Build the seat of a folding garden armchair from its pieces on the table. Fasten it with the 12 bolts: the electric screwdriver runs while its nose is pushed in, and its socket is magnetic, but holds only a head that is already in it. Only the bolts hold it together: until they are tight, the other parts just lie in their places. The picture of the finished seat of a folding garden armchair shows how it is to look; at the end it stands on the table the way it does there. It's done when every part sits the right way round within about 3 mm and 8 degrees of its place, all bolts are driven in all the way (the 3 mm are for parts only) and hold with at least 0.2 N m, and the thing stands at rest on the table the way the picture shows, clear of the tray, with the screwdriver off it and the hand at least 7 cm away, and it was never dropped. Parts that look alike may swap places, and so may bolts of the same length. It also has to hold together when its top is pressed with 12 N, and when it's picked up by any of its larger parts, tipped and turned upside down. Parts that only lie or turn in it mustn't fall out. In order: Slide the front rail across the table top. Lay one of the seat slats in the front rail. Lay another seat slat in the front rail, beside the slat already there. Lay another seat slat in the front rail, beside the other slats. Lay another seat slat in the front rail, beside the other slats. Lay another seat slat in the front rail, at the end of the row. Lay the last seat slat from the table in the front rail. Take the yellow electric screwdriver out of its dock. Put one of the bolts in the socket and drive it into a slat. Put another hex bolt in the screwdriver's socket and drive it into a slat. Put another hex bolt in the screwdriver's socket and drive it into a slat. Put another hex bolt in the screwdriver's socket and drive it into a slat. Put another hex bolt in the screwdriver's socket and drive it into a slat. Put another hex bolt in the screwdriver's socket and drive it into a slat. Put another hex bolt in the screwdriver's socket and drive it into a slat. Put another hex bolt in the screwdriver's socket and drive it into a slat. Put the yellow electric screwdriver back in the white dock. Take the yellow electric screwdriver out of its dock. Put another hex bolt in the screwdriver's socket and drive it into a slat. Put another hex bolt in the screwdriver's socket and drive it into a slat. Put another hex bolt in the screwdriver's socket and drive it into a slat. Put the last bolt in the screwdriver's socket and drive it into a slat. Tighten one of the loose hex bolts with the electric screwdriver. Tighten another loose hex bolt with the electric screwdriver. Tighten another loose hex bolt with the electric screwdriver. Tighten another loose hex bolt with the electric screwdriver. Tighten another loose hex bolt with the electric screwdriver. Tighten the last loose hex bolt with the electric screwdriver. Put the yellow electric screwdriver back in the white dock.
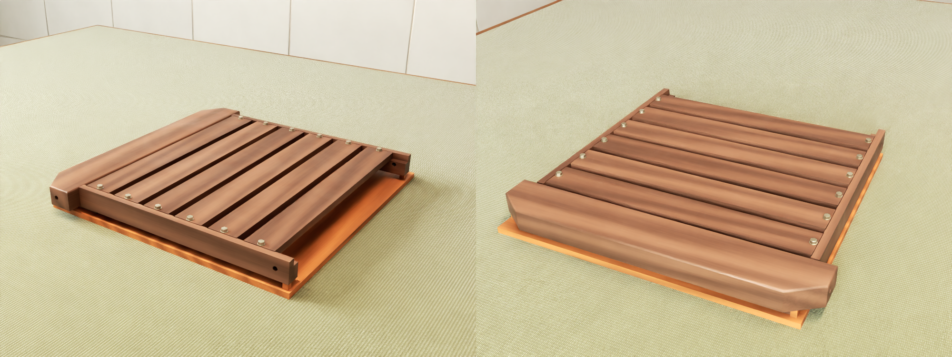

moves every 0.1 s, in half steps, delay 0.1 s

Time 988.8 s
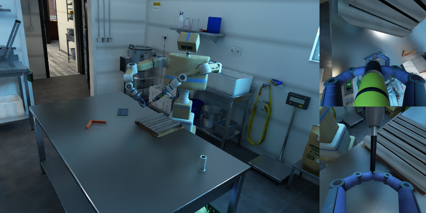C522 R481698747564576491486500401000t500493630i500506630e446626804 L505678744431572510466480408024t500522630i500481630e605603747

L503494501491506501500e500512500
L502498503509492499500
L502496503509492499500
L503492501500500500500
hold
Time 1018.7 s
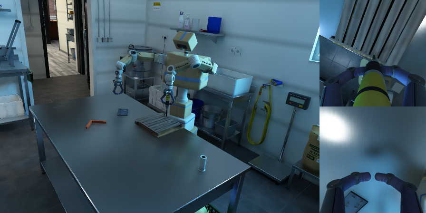C522 R409699819500600500574500567007t500488630i500512631e441605857 L531684731500600490407503537024t500522629i500481629e581588744

hold
hold
hold
hold
hold
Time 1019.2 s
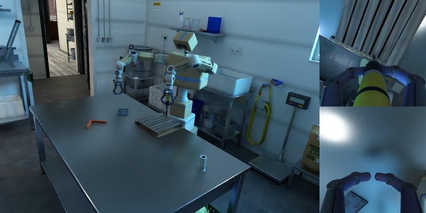C522 R409699819500600500574500567007t500488630i500512631e441605857 L531684731500600490407503537024t500522629i500481629e581588744

hold
hold
hold
hold
hold
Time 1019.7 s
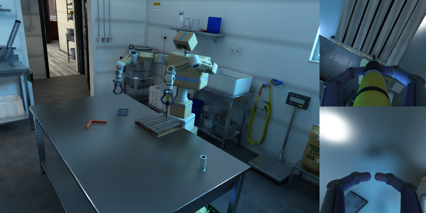C522 R409699819500600500574500567007t500488630i500512631e441605857 L531684731500600490407503537024t500522629i500481629e581588744

hold
hold
hold
hold
hold
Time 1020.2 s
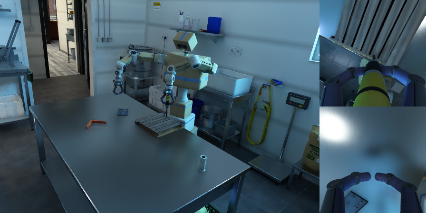C522 R409699819500600500574500567007t500488630i500512631e441605857 L531684731500600490407503537024t500522629i500481629e581588744

hold
hold
hold
hold
hold
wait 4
